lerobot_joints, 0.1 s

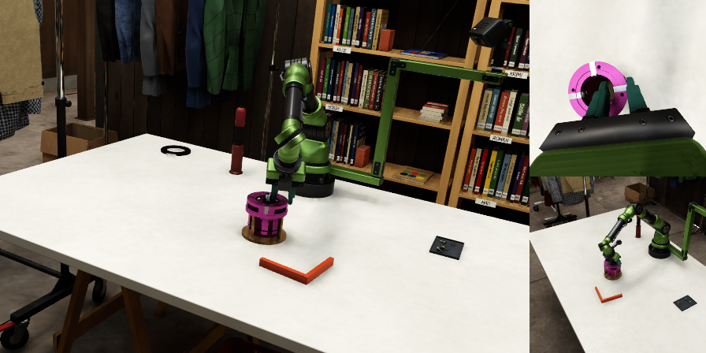R joints -2 45 21 74 -55 115 -39, 406 82 114, -45 -21 -87, -42 91 0, 32. Camera 1676 620 633, -86 -40 -32, -45 89 9
{"j1.pos": -1.7, "j2.pos": 45.2, "j3.pos": 20.8, "j4.pos": 74.0, "j5.pos": -54.8, "j6.pos": 115.0, "j7.pos": -38.8, "grip.pos": 34}

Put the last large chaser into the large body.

{"j1.pos": -1.9, "j2.pos": 44.8, "j3.pos": 20.9, "j4.pos": 74.1, "j5.pos": -54.8, "j6.pos": 115.3, "j7.pos": -38.7, "grip.pos": 33}
